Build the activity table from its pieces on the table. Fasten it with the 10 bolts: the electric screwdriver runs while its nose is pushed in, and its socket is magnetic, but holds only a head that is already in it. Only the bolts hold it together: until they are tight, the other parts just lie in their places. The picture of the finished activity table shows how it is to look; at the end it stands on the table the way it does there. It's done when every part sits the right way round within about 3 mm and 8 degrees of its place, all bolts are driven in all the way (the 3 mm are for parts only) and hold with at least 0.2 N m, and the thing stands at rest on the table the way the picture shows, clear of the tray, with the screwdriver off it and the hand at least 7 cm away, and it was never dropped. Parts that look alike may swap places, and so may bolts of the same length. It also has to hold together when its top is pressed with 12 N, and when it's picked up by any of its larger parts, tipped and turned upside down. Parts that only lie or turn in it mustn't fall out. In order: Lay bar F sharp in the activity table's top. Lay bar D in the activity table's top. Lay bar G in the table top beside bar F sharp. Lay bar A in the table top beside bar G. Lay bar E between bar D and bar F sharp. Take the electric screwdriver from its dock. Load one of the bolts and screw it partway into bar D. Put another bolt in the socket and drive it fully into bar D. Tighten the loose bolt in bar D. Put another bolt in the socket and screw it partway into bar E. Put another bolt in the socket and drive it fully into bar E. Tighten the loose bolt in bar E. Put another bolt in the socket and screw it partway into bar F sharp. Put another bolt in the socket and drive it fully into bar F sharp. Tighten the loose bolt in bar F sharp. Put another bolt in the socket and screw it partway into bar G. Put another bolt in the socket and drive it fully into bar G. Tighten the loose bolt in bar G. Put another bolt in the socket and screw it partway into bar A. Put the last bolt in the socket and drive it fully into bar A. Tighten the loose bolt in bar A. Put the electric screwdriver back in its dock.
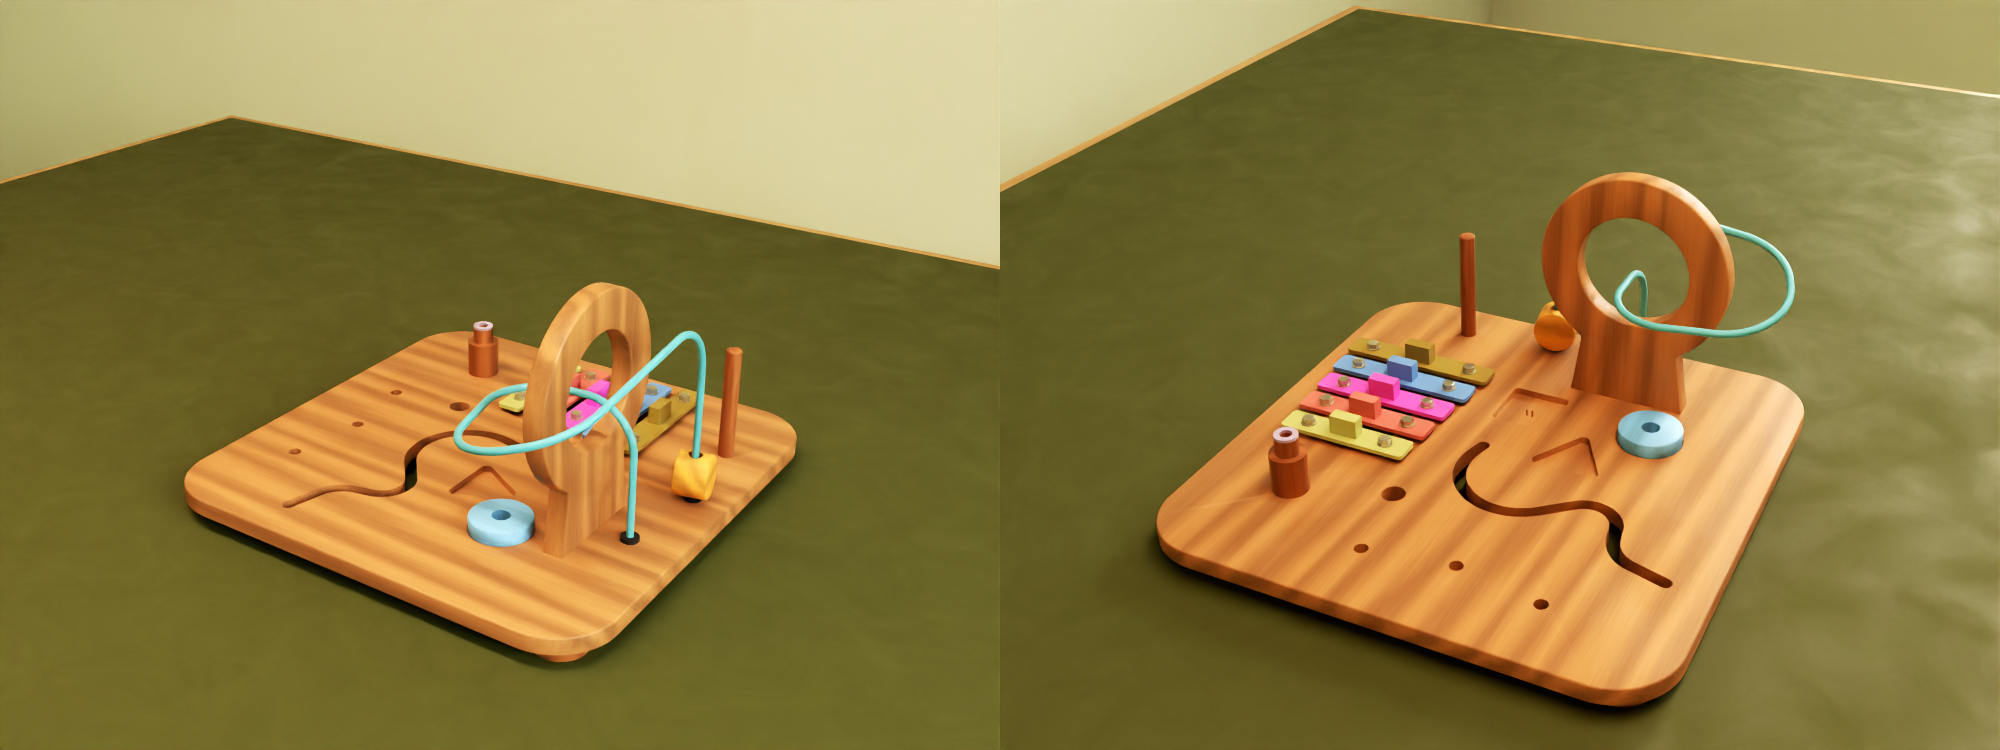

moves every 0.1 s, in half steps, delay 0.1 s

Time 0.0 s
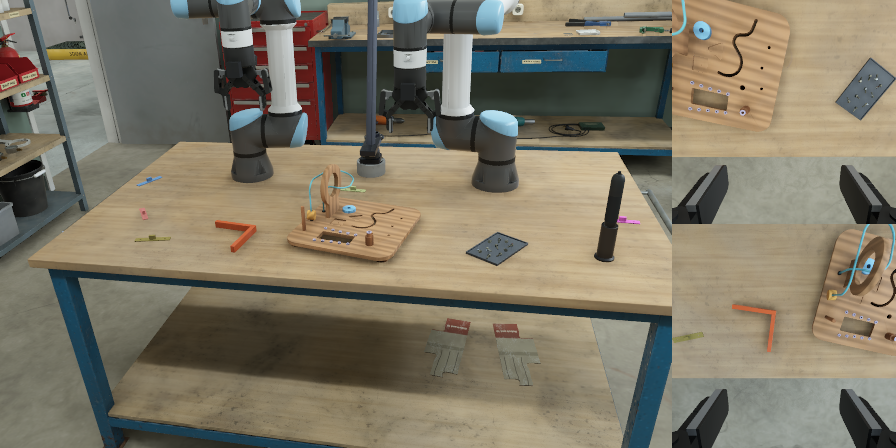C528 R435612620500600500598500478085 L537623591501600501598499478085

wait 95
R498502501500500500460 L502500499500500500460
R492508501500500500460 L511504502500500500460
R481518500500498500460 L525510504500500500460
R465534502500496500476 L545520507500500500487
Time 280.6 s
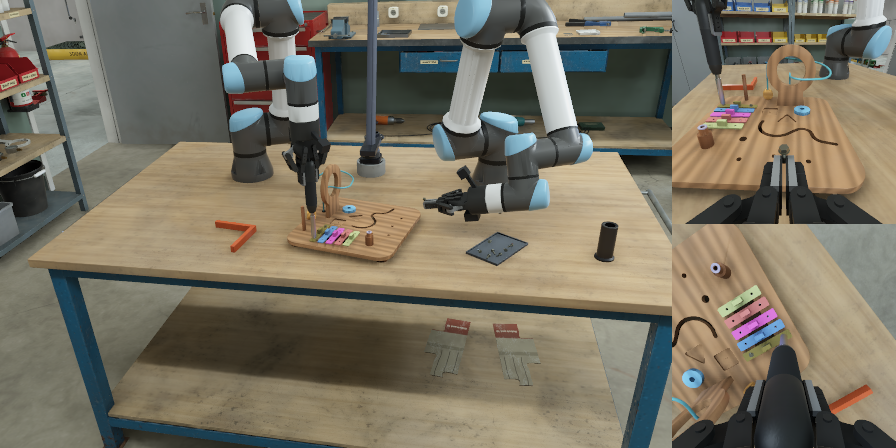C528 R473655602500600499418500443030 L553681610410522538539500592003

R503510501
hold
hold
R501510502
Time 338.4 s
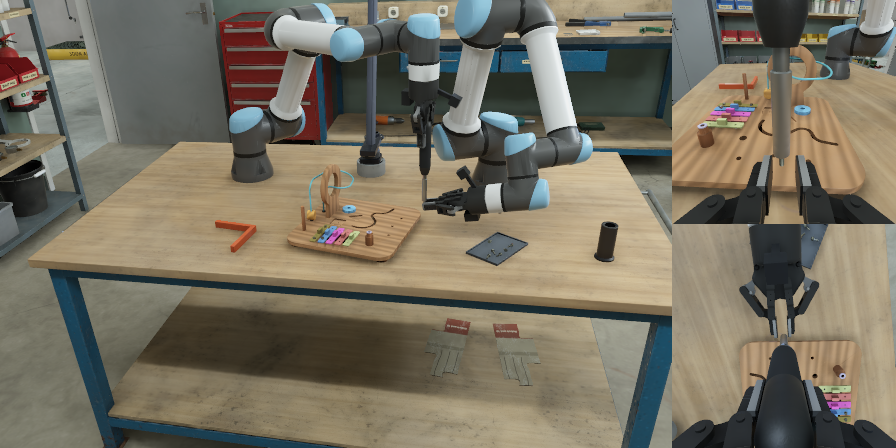C528 R549636611501600500456501410030 L553681610410522538539499592012

hold
hold
hold
hold
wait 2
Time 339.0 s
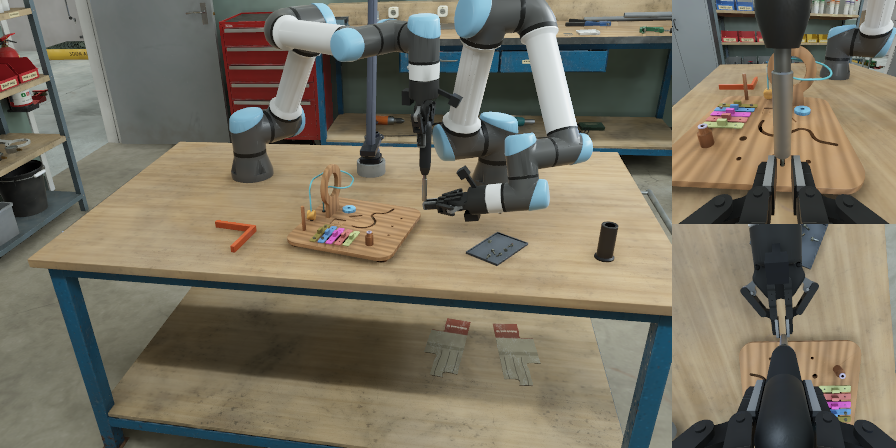C528 R549636611501600500456500410030 L553681610410522538539499592012

hold
hold
hold
hold
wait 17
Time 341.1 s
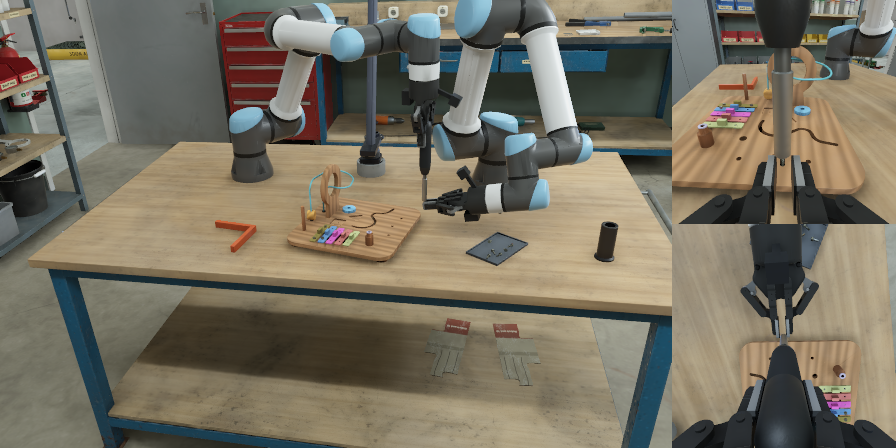C528 R549636611501600500456500410030 L553681610410522538539499592012

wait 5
R500496500
R500488500 L509500497
R498480501 L521500493498500501500
R492474501500502500500 L532502484493502498500
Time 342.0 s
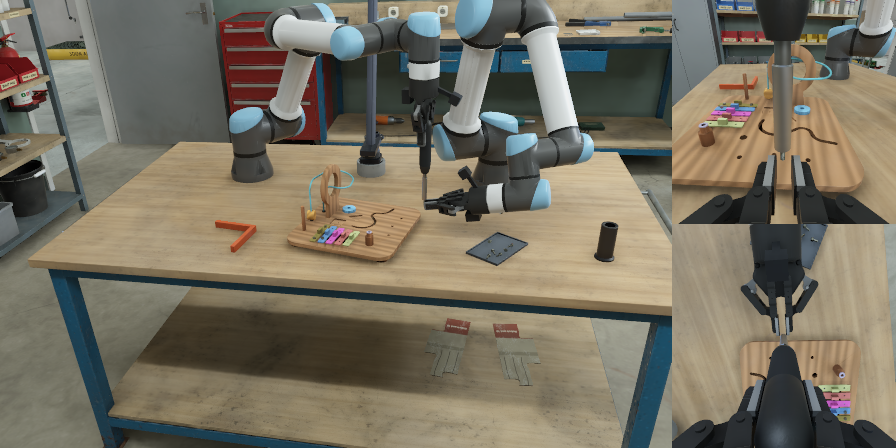C528 R549634611501600500456500410030 L555681609410522538539499592012

R481476500500506500500 L538504476483504495500
R460490502500510500500 L534506471468510493500
R439508503500514500500 L529508468451514488500
R418520504500518500500 L524512466443518484500
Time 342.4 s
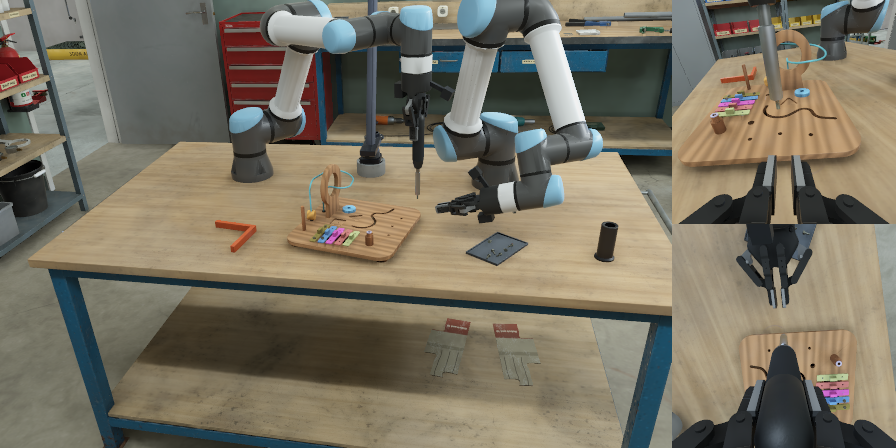C528 R543632612501600500451500413030 L562683604413532537543514589012

R407524506500522500500 L522512467442522481496
R402522506500522500500 L522512467444526480500
R403524508501522502500 L522510467444528480500
R403524508499522503500 L522512467446532479500
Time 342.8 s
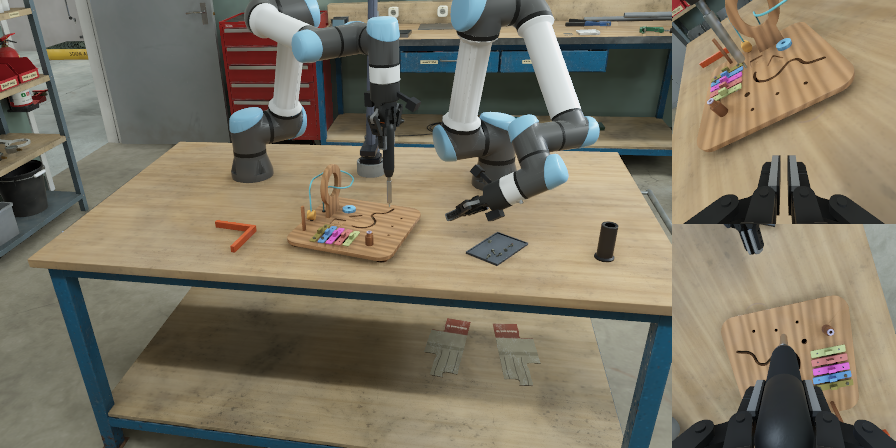C528 R522637613502600499438501422030 L567685597425557533561541568006

R403524508498522501500 L522512467448536479500
R406522504500522500500 L522512467451538477500
R410522505501522502500 L524510466453540477500
R423520504501518502500 L524510466457542475500
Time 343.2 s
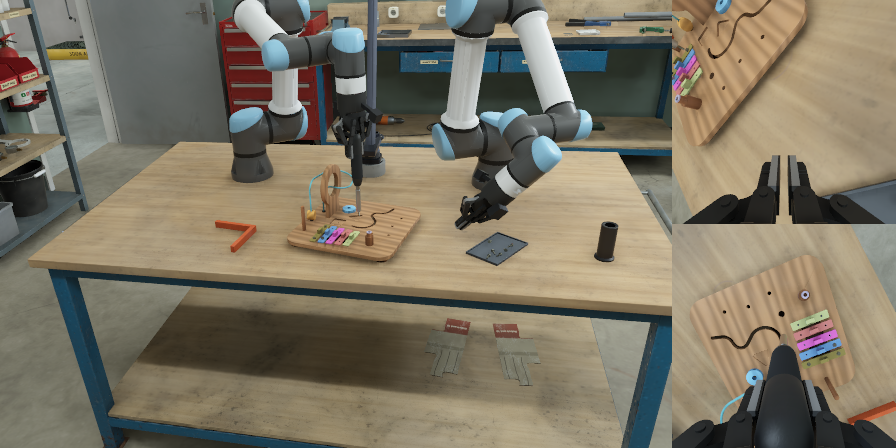C528 R502643614502600499425500434030 L572688589443578526581550530006

R437516503499514503500 L524510466458544473500
R454512502499510503500 L524512466460546472500
R471510502500506500500 L524512466464548471500
R482510502500504500500 L524510466470550470500
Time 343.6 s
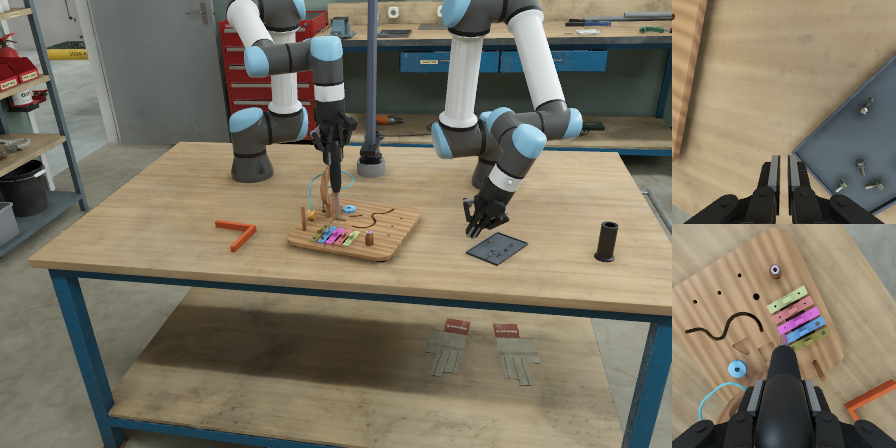C528 R489647615501600498419499441030 L578690582466593516592536487006

R485512501500504500500 L524510466474550469500
R489510500 L521512469476546470500
R494510500 L516512475482540473500
R498506501 L512514481488530479500
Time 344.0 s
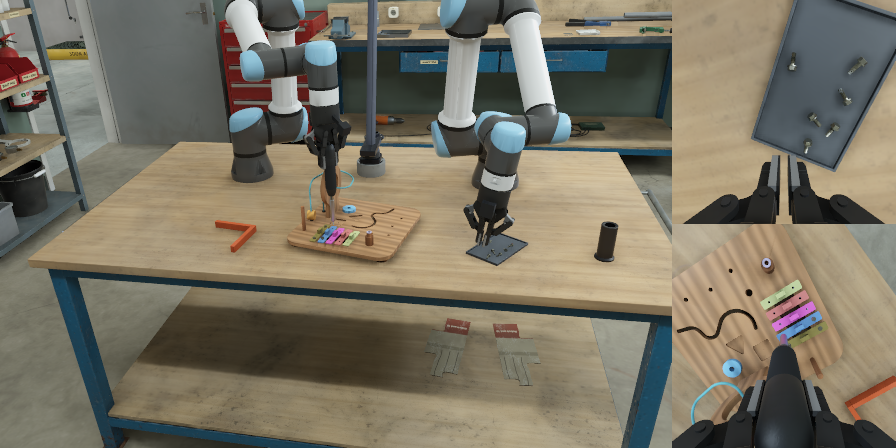C528 R486650615501600498418500443030 L583693575490599506586512450006

L510516486492522484500
L505516492495514491500
L503514497496506495500
L502510499
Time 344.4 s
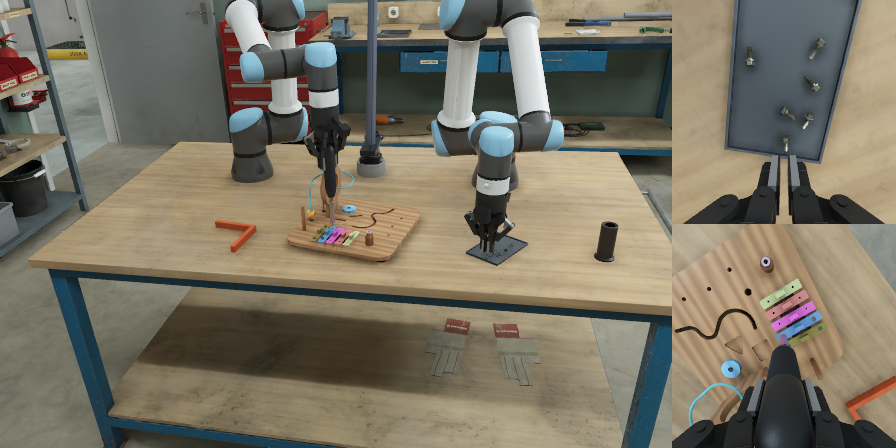C528 R486650615501600498418500443030 L585696572499600502579501438006

L500504500
hold
hold
hold
hold
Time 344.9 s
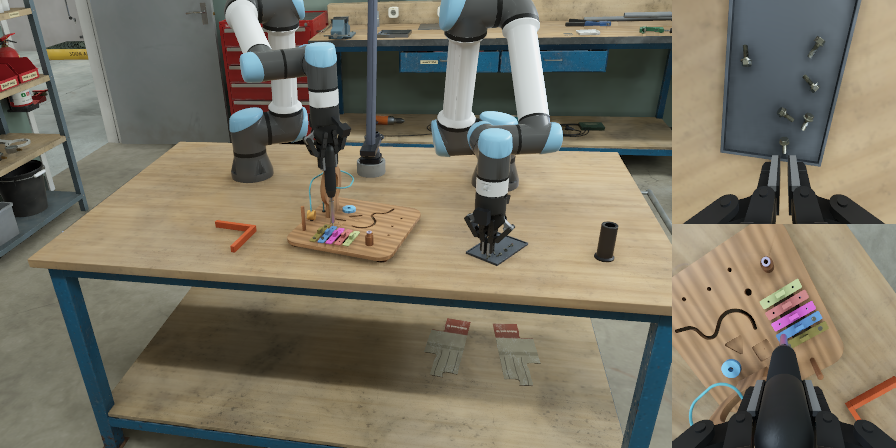C528 R486650615501600498418500443030 L585697572500600501578500438006

hold
hold
hold
hold
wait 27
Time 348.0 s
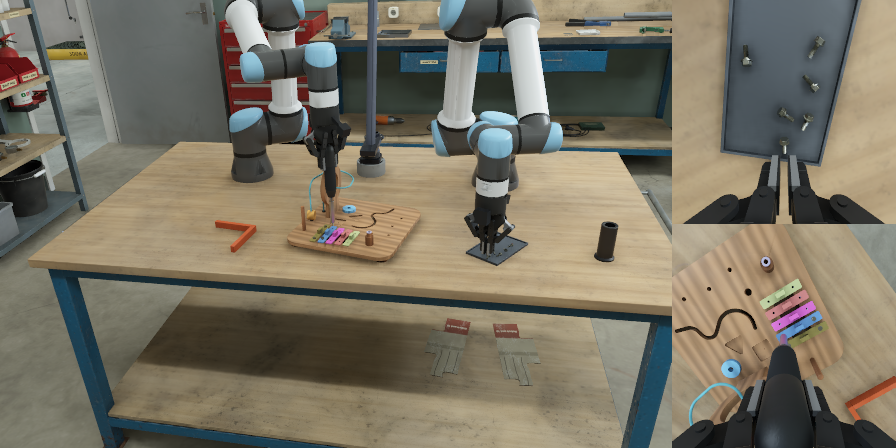C528 R486650615501600498418500443030 L585697572500600501578500438006

hold
hold
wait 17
L500502500
R498502501 L500506500
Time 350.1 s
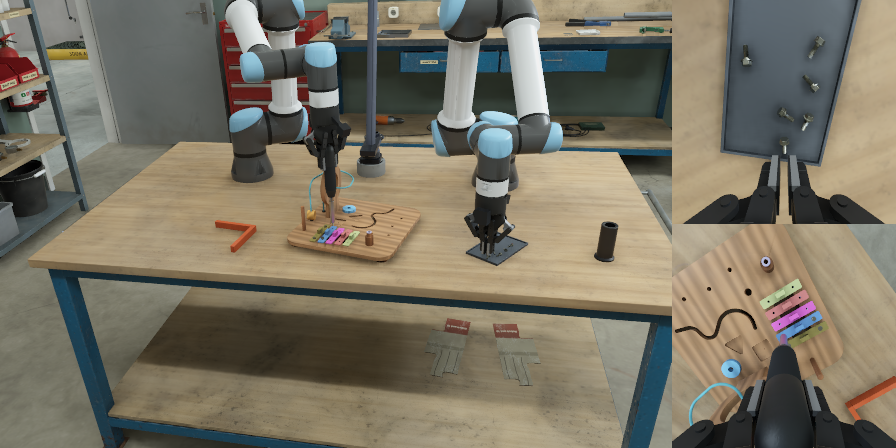C528 R486650615501600498418500443030 L585697572500600501578500438006

R496506501 L500510500500498500500
R498506501 L499510498
R500506500 L500510500
L500508500
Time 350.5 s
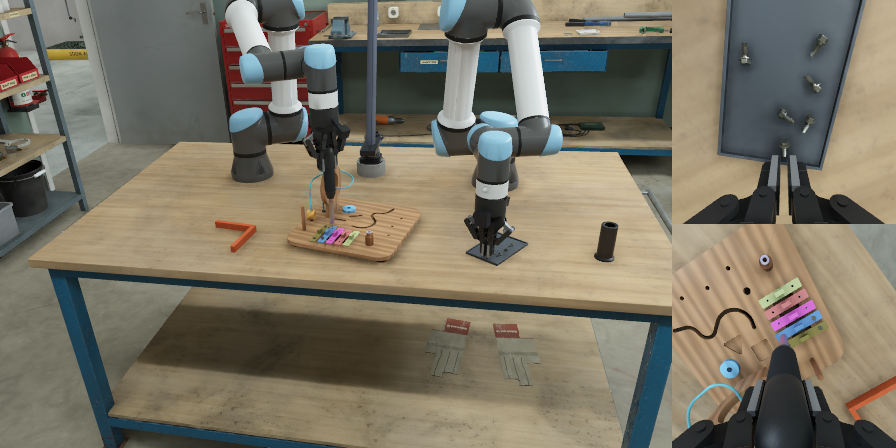C528 R486651615501600498418500443030 L585698572500600501579500439006

R500504500 L502508499
L503504503
R500502500 L505502507
L506498506
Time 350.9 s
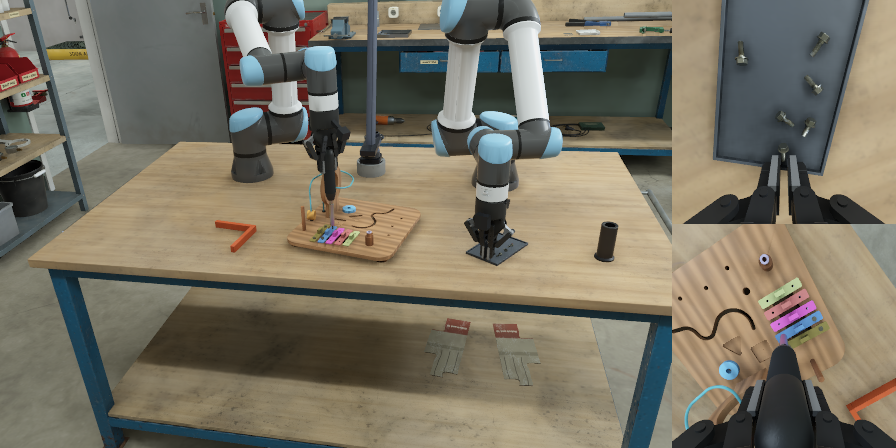C528 R486653615501600498418500443030 L585700572500600501579500439006

L507500508
L505500509
L505500509
L505500507
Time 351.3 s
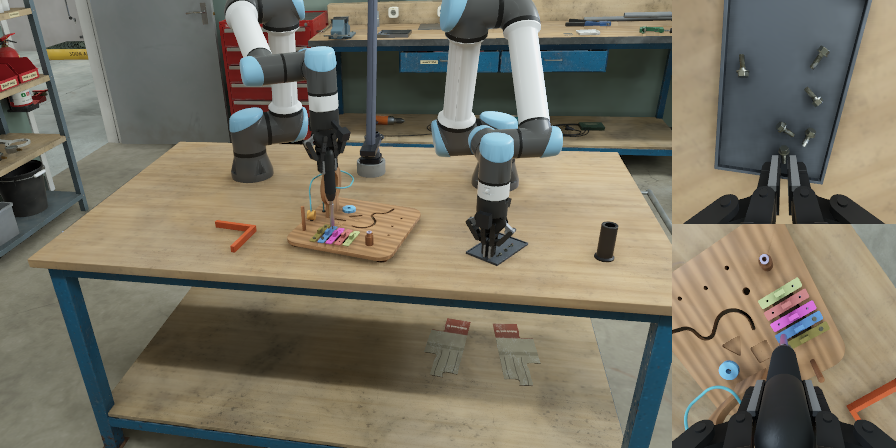C528 R486653615501600498418500443030 L586700574500600501579500439006

L504500505
L503496501
L499494498
L497492499
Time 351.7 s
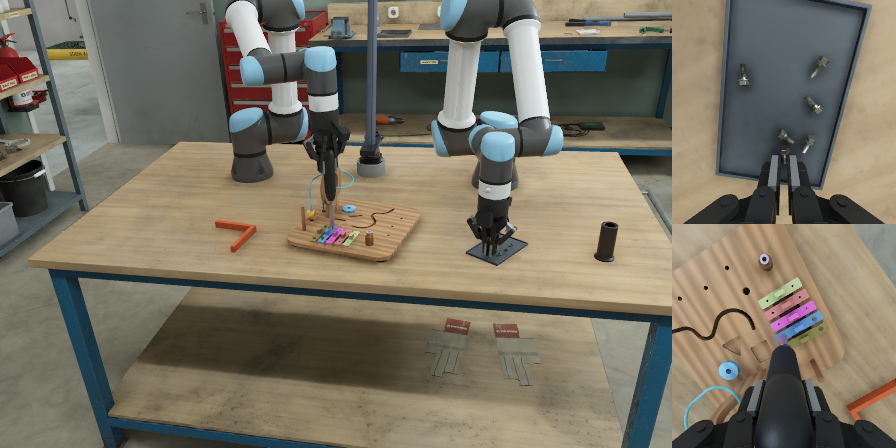C528 R486653615501600498418500443030 L587699575500600501579500439006

L497490499
L499488498
L500490500
L500494500
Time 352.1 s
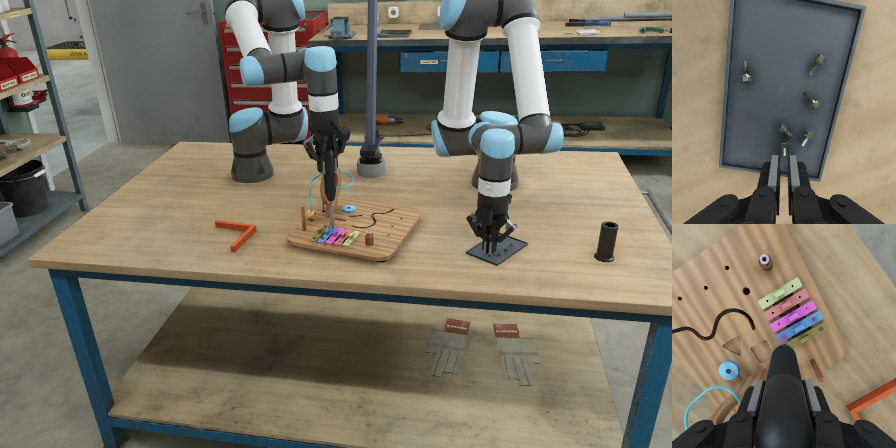C528 R486653615501600498418500443030 L587698575500600501579500439006

hold
hold
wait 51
R500500500 L500502500
R502502499 L500506500
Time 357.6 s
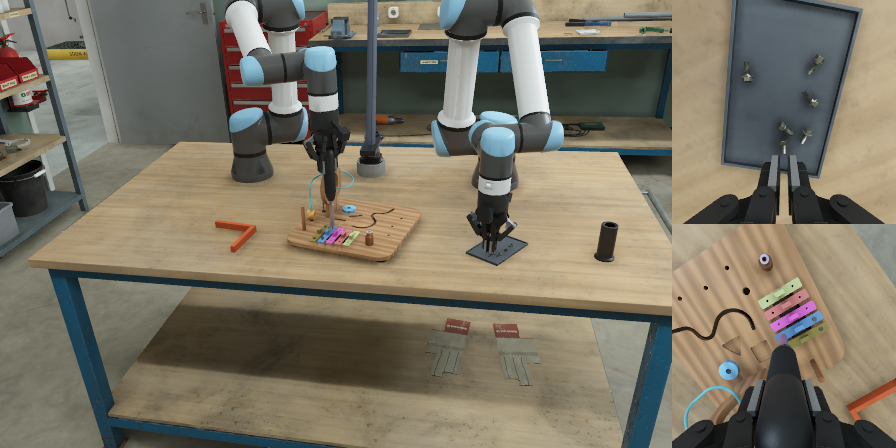C528 R486653615501600498418500443030 L587697575500600501579500439006

R502502499 L500510500500502500500
R500502500 L499512498
R500502500 L500512500
R500502500 L500510500
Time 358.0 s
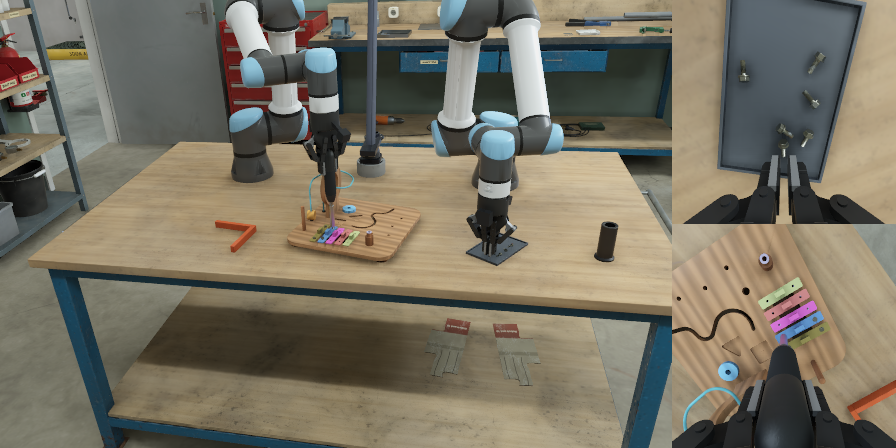C528 R486654615501600498418500443030 L587699574500600501578500438006

L500508500
R500500500 L500506500
L501504502
L500504500
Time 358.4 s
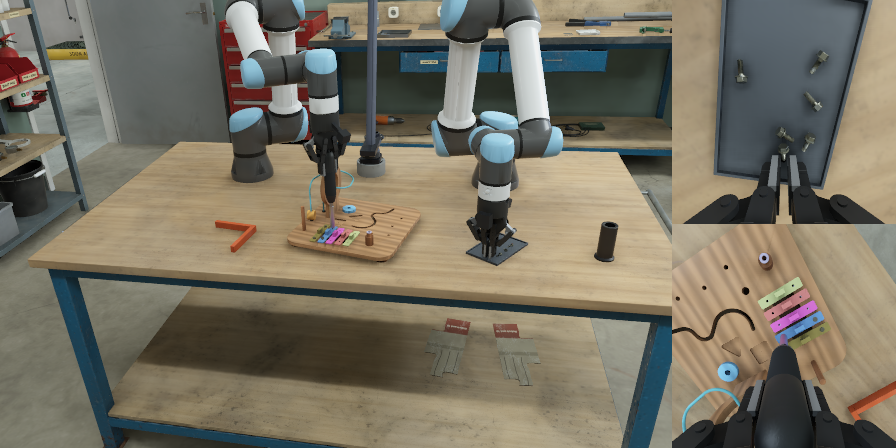C528 R486654615501600498418500443030 L587701574500600501578500438006

hold
hold
hold
hold
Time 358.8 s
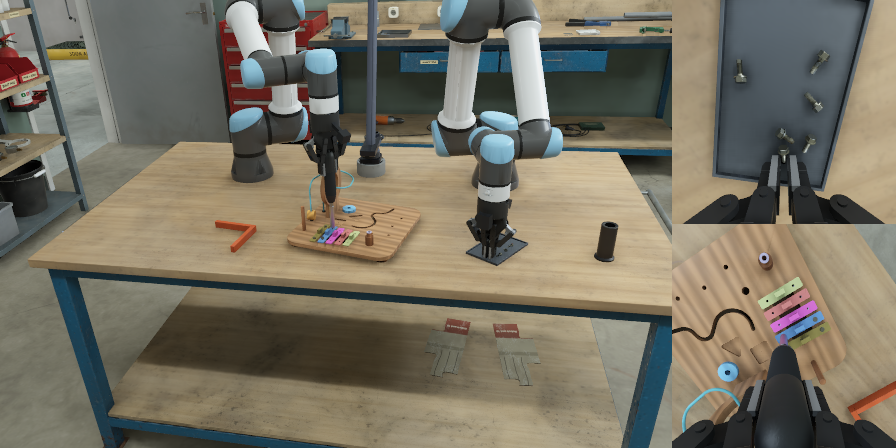C528 R486654615501600498418500443030 L587701574500600501578500438006

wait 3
L500500500500500500494
R500500500
hold
hold
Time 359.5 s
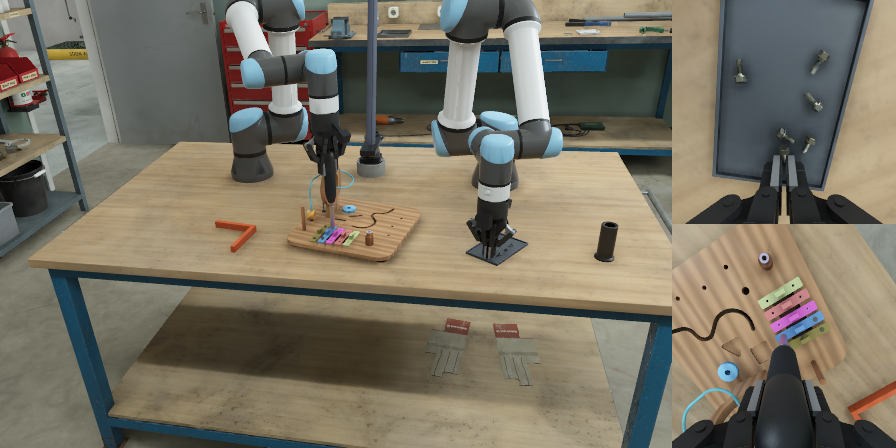C528 R486654615501600498418500443030 L587701574500600501578500438003

hold
R502502499
hold
hold
hold
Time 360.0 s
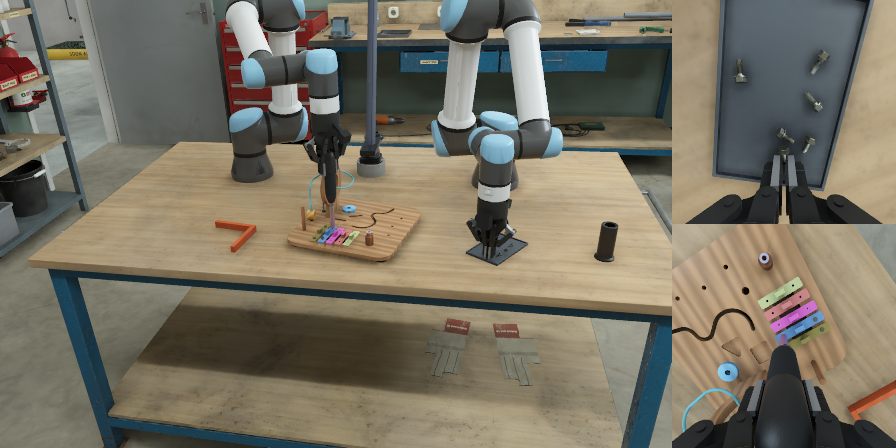C528 R486654615500600498418499443030 L587701574500600501578500438003

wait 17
L500490500
R498504501 L500478500
R498506501 L495468504501494504500
R500508500 L491462510506484511500
L483468519511470519500
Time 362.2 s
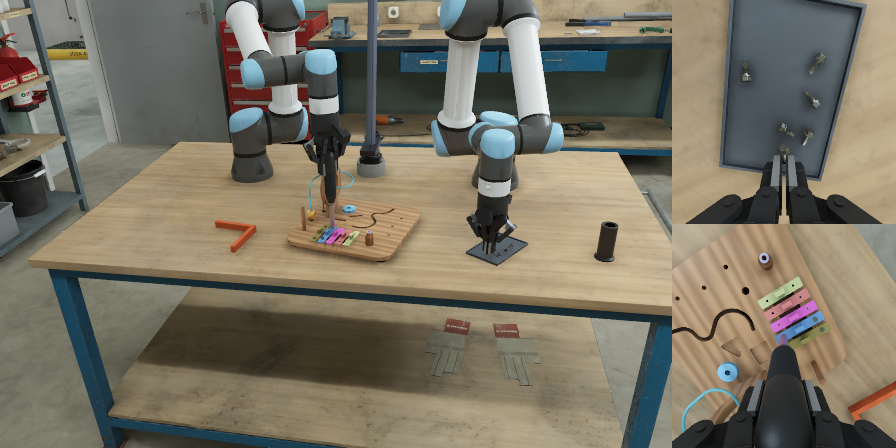C528 R486655615501600498418500443030 L586697575499600501579501439003

R500506500 L476480528518458527500
R500506500 L473490531524452532500
R500508500 L470492534527450533500
L470490534531448531500
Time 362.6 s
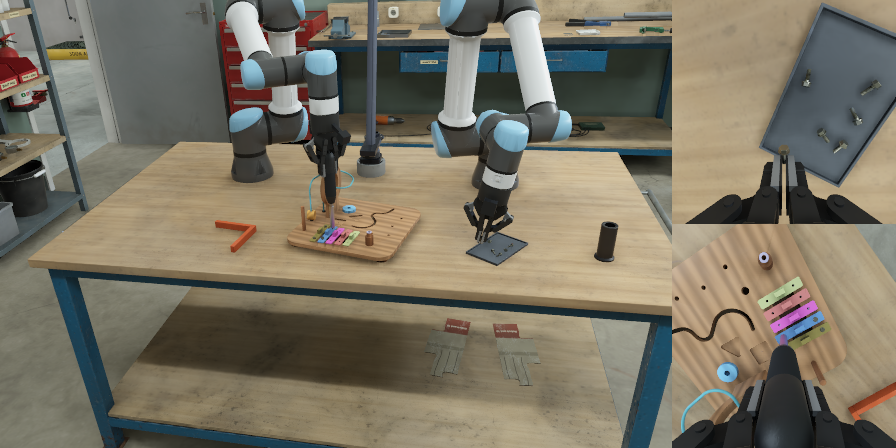C528 R486655615501600498418500443030 L582692580480598510591522466003

L470490534534450530500
L470490534539452531500
L470490534542454527500
L470490534546456526500
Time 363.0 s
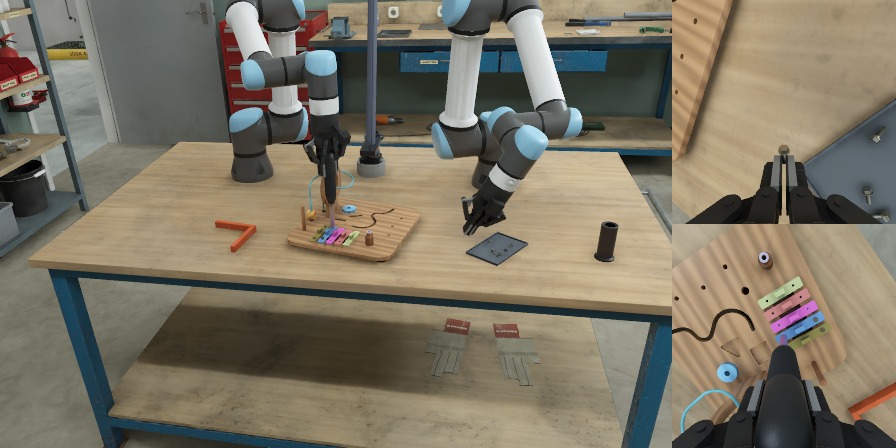C528 R486655615501600498418500443030 L574689589452585521588546514003

R500508500 L470490534547458525500
L470488534551460524500
L471488536555462523500
L472488535555466523500
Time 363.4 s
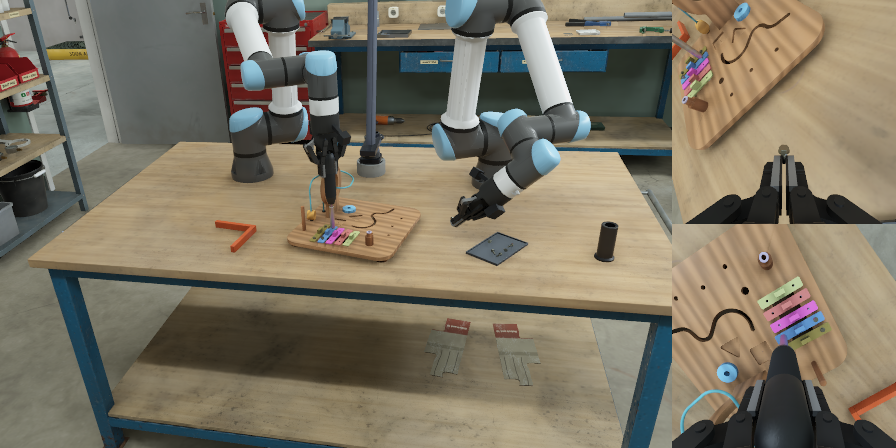C528 R486655615501600499418500443030 L568687595433569529571547552003

L472488534557470522500
R500508500 L471488532558474519500
L471490532560478519500
L472492529553484517500
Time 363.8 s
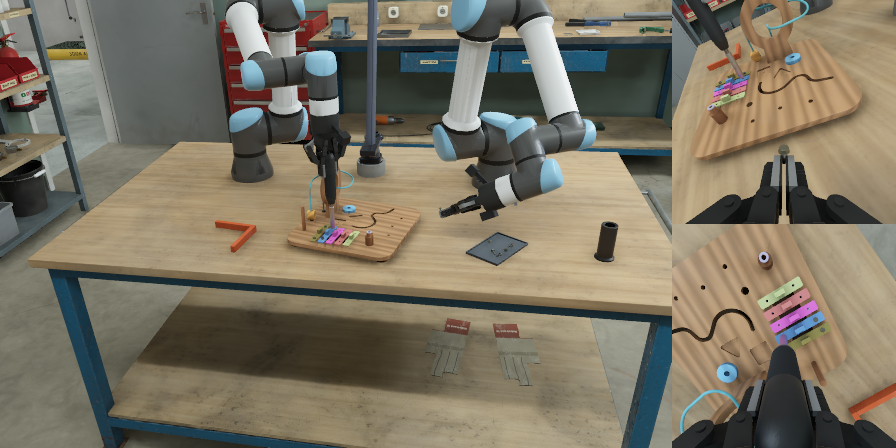C528 R486655615501600499418500443030 L562684603418545535550528582003

L475492526541488513500
L478492521529492509500
L478494516521496505500
L481496511512498504500
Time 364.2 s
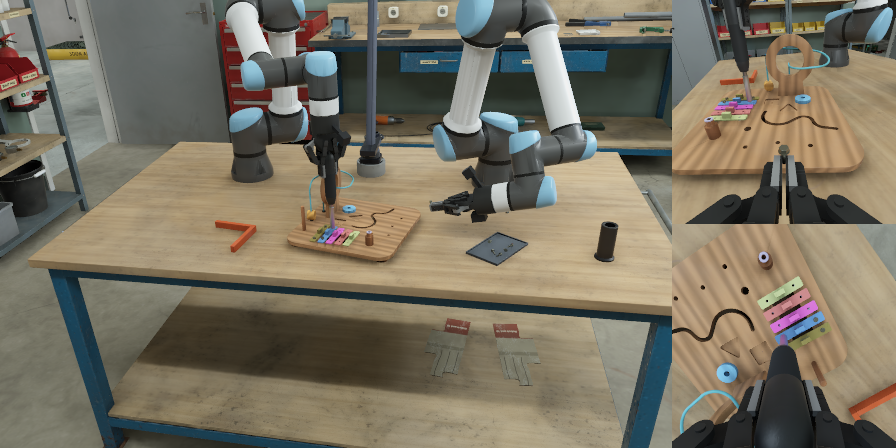C528 R486656615501600499418500443030 L556682608411525537540504592003

R501508502 L484494508505498502500
L491496505503500501500
L497498503
hold
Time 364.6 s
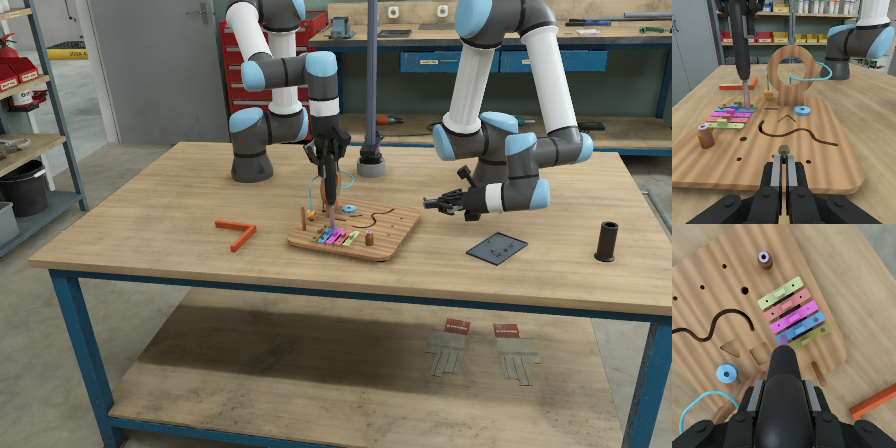C528 R486656615501600498418500443030 L553681610410521538539499592003

hold
hold
hold
hold
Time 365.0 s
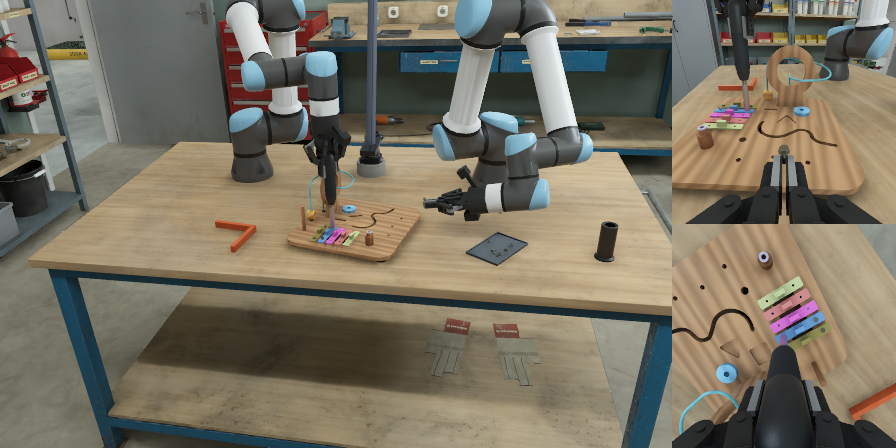C528 R486656615501600498418500443030 L553681610410521538539499592003

hold
hold
hold
hold
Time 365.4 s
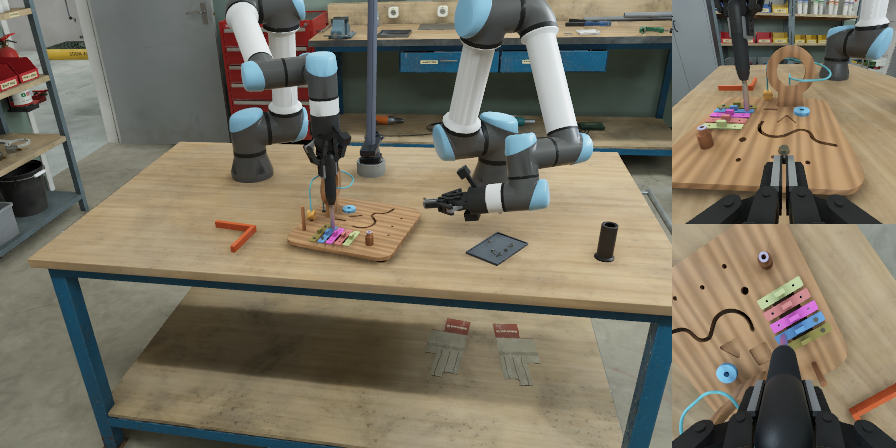C528 R486656615501600498418500443030 L553681610410521538539499592003

hold
hold
hold
hold
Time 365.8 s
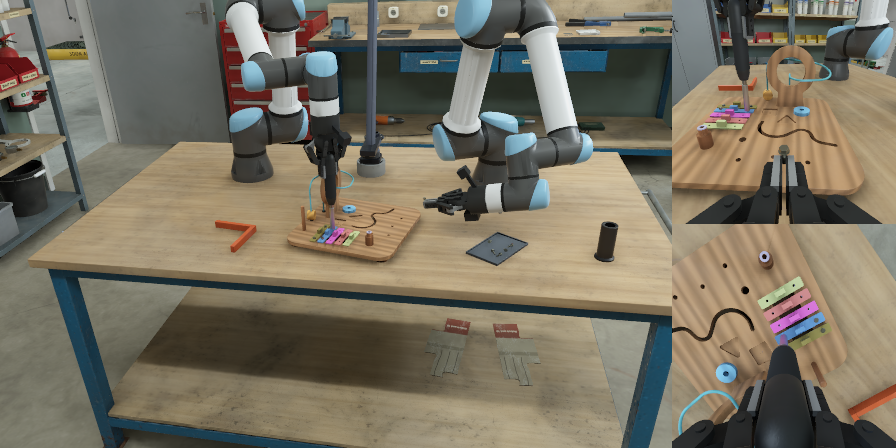C528 R486656615501600498418500442030 L553681610410521538539499592003

hold
R500506500
hold
hold
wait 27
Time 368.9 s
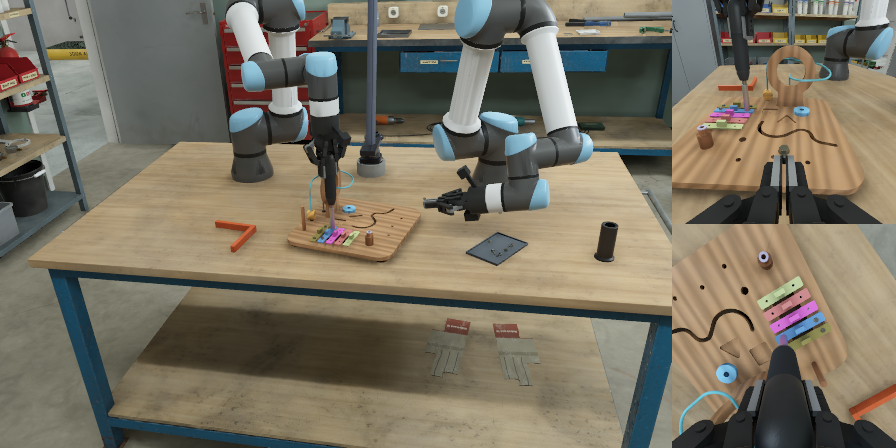C528 R486656615501600498418500443030 L553681610410521538539499592003

hold
hold
hold
hold
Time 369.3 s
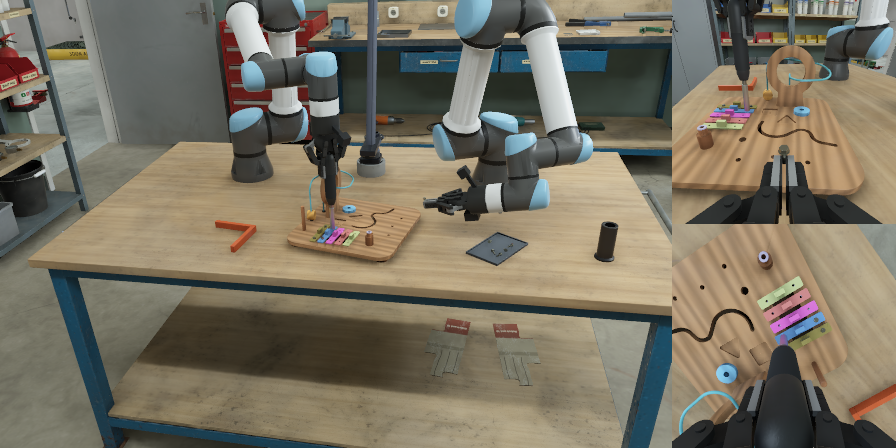C528 R486656615501600498418500443030 L553681610410521538539499592003

hold
R500504500
R500498500
R500494500
R500490500
R500480500
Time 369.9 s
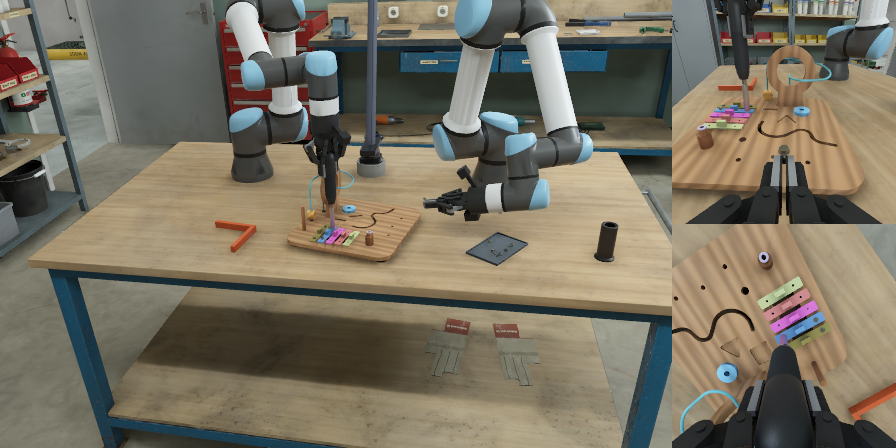C528 R486655615501600498418500443030 L553681610410521538539499592003

R499468498
R493464488
R486466473
R480476456
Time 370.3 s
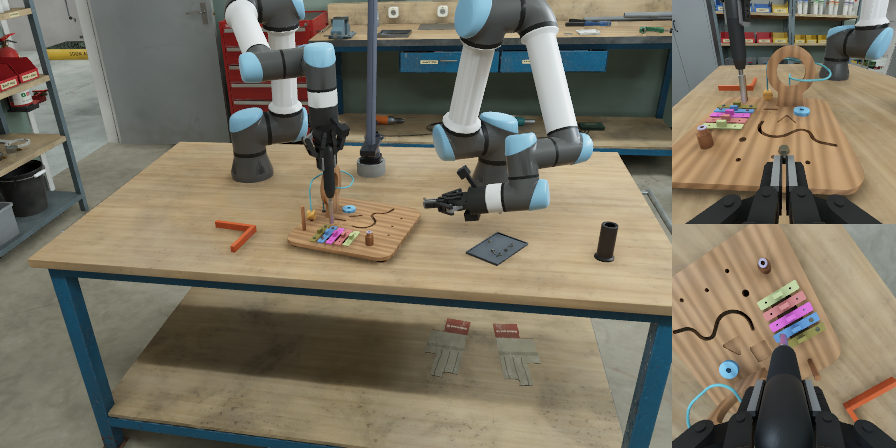C528 R485648613501600498418500443030 L553681610410521538539499592003

R475492443
R474508446
R481518460
R489520476
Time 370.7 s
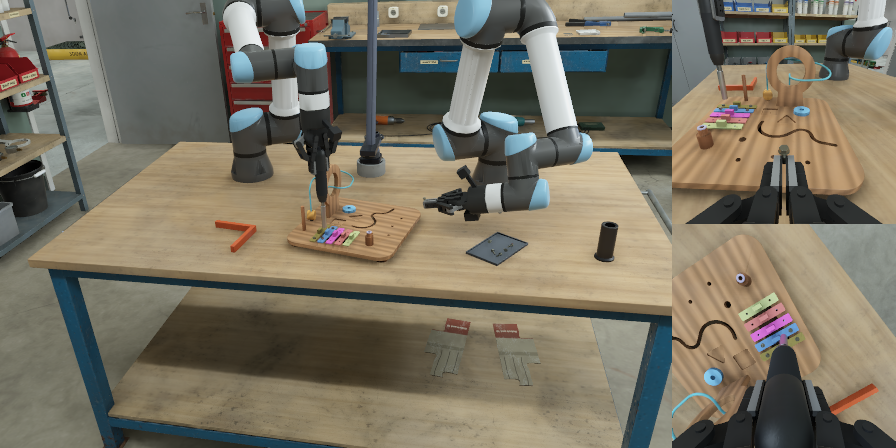C528 R480649603501600499418500443030 L553681610410521538539499592003

R496516489
R499510496
hold
hold
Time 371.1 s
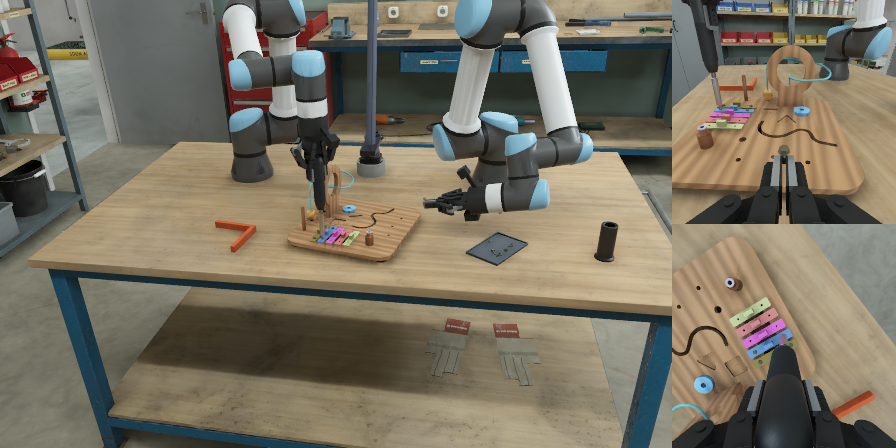C528 R479652600501600498418500443030 L553681610410521538539499592003

hold
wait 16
R500502500
R500506500
R500506500
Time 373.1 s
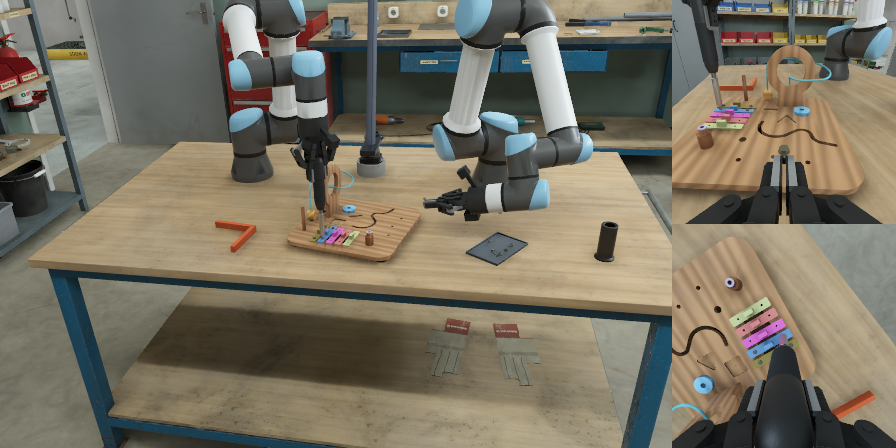C528 R479652600501600498418500443030 L553681610410521538539499592003

R502504499
R500504500
R500502500
R500502500
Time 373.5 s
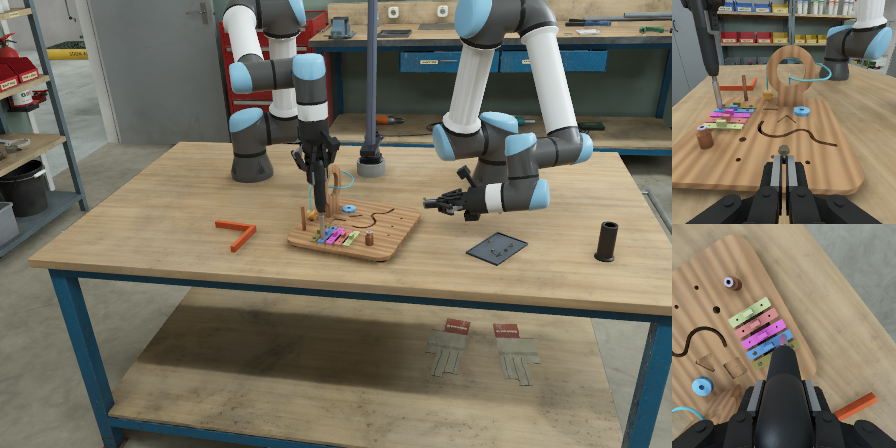C528 R479654600501600498418500443030 L553681610410521538539499592003

hold
hold
hold
hold
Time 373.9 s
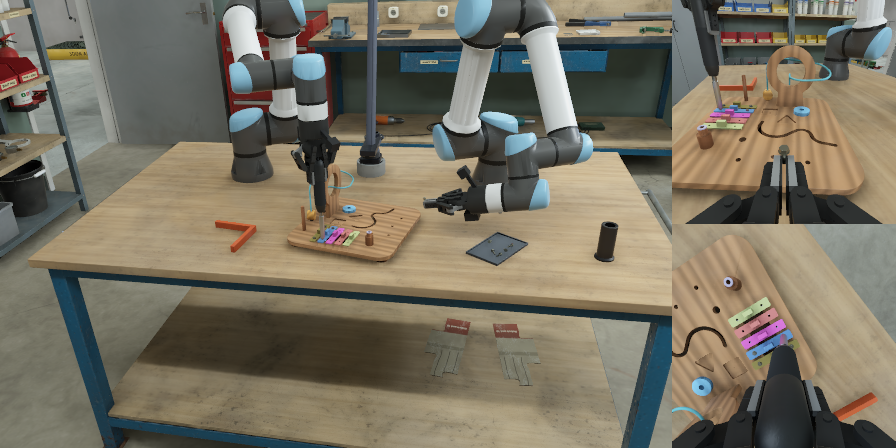C528 R479654600501600498418500443030 L553681610410521538539499592003

hold
hold
hold
R500506500
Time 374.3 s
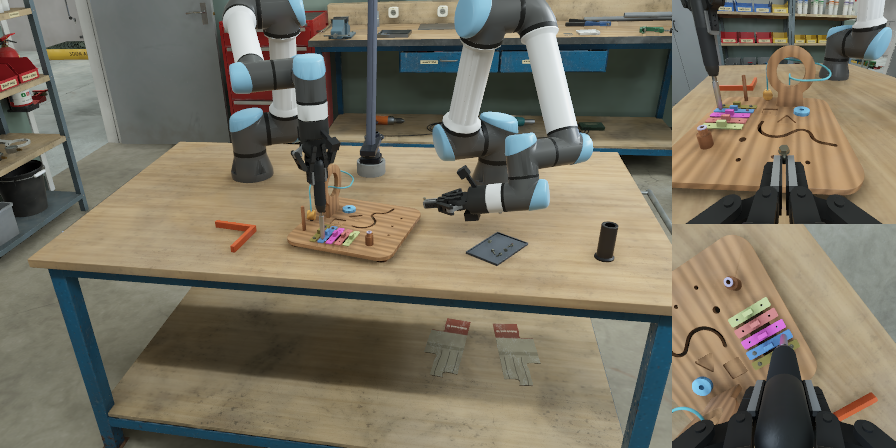C528 R479654600501600498418500443030 L553681610410521538539499592003

R500508500
R500508500
R500508500
R501510502
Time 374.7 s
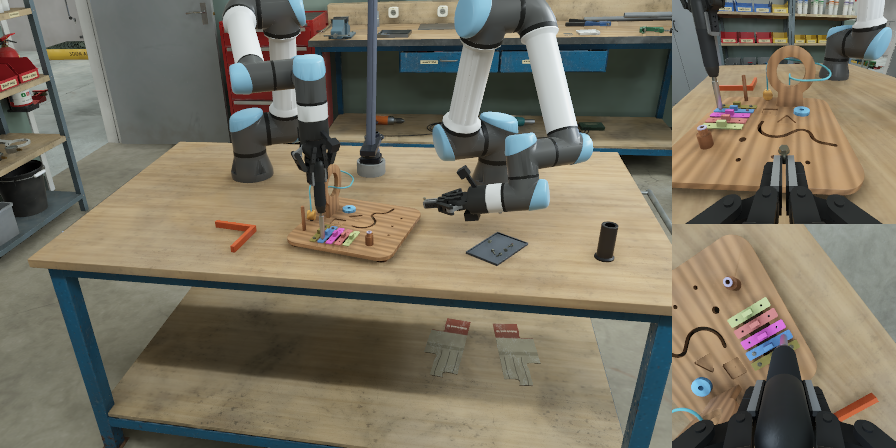C528 R479654600501600498418500443030 L553681610410521538539499592003

hold
R500508500
R500508500
hold
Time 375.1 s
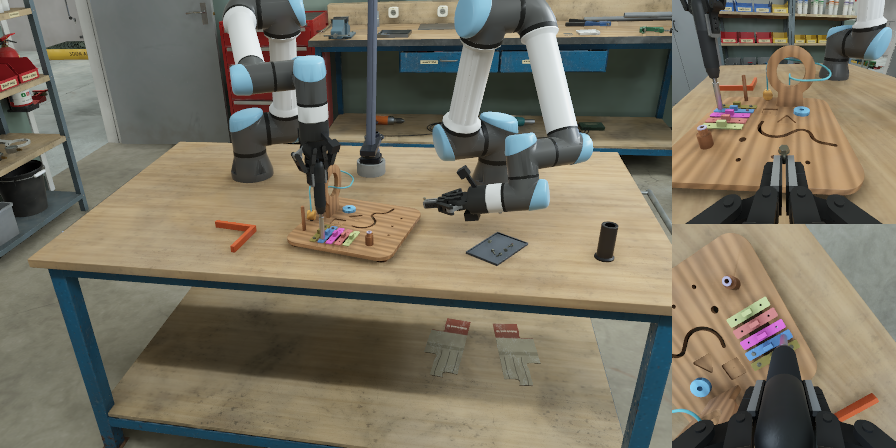C528 R479655600500600498418499443030 L553681610410521538539499592003

hold
R500508500
hold
hold
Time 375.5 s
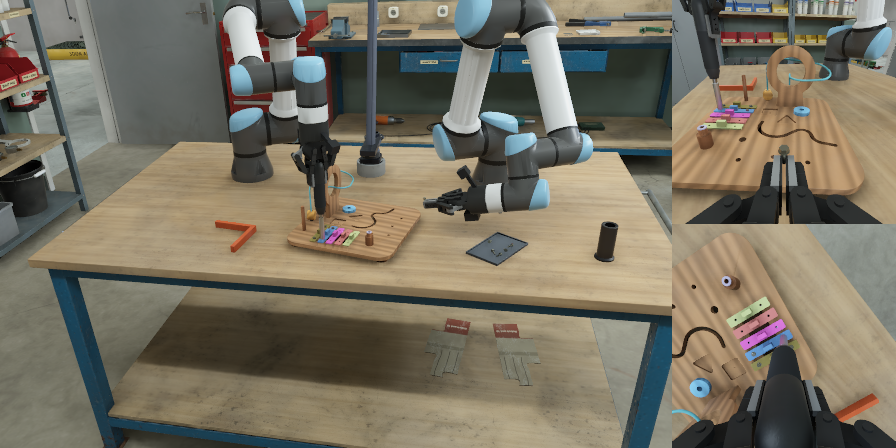C528 R479656600501600499418500443030 L553681610410521538539499592003

hold
hold
hold
hold
